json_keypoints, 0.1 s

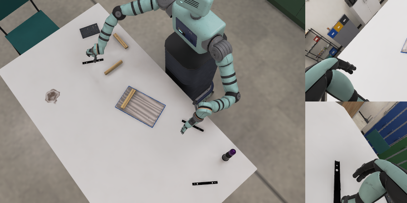R 568 -474 67, 0 -1 -100, 35 -94 1, 44, tips 13 11 105, 18 67 105, 3 67 105. L 436 420 252, 0 0 -100, -100 0 0, 81, tips 13 10 103, 18 -89 104, 3 -90 105. Base. Camera 829 668 1909, -19 -29 -94, -76 64 -5
{"right": {"points": [567.9, -473.1, 187.0, 556.8, -444.3, 66.7, 579.1, -504.5, 67.4], "thumb": [13.0, 10.7, 104.6], "index": [17.6, 67.4, 105.2], "middle": [3.2, 67.4, 105.1]}, "left": {"points": [435.7, 420.3, 371.5, 385.5, 419.9, 251.5, 486.1, 419.7, 251.6], "thumb": [12.8, 10.3, 103.3], "index": [17.8, -89.0, 104.3], "middle": [3.4, -89.5, 105.2]}, "base": [0.0, 0.0, 0.000]}

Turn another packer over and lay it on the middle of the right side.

{"right": {"points": [563.7, -472.7, 187.2, 552.0, -444.0, 66.9, 575.4, -504.0, 67.6], "thumb": [13.0, 10.2, 104.7], "index": [17.6, 67.1, 105.2], "middle": [3.3, 67.1, 105.0]}, "left": {"points": [435.8, 420.3, 371.5, 385.5, 420.0, 251.4, 486.1, 419.9, 251.5], "thumb": [12.7, 10.3, 103.3], "middle": [3.5, -89.5, 105.3]}, "base": [0.0, -0.1, 0.000]}
